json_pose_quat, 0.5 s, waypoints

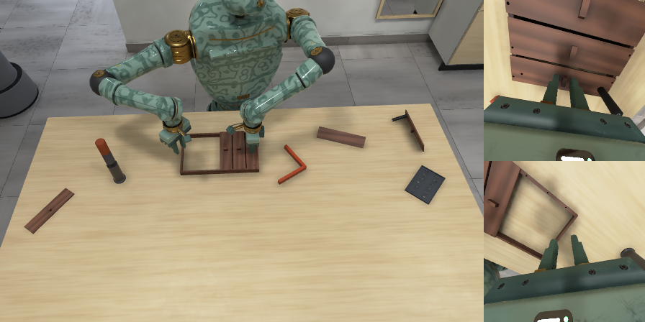R 435 -332 119, 1 0 -100, 57 -82 0, 26. L 456 -53 41, -1 0 -100, -97 26 1, 22. Base. Camera 1290 -331 1190, -55 16 -82, 29 96 -1
{"right": {"position": [0.435, -0.332, 0.119], "rotation": [0.000, -0.954, -0.301, -0.004], "gripper": 0.026}, "left": {"position": [0.456, -0.053, 0.041], "rotation": [0.003, 0.608, -0.794, -0.002], "gripper": 0.022}, "base": [0.000, 0.000, 0.000]}

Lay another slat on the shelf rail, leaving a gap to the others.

{"left": {"position": [0.457, -0.051, 0.055], "rotation": [0.003, 0.609, -0.793, -0.003]}}
